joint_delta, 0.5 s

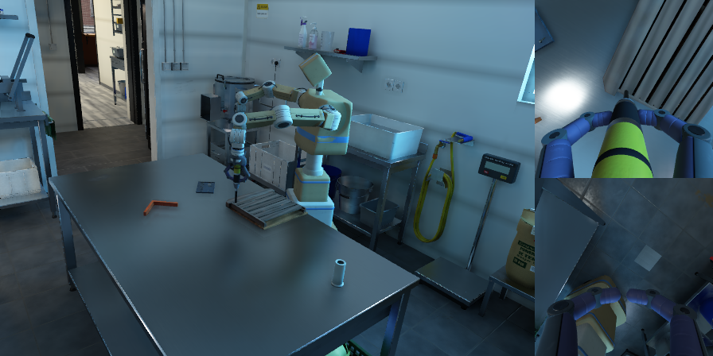R joints 101 53 -125 66 -66 16 -136, 419 -519 91, 1 0 -100, -48 -88 0, 6, tips 0 -12 131, 0 11 131. L joints 101 24 -134 35 -72 42 76, 510 413 157, -1 -8 -100, -89 46 -3, 24, tips 0 21 130, 0 -19 130. Torso joints 496. Base. Camera 679 2191 894, -17 -91 -37, -99 15 7

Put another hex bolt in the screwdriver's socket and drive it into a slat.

R500500500500500500500499t500500500i500501500 L499501498498502502498485t500480488i500529479 B500500500
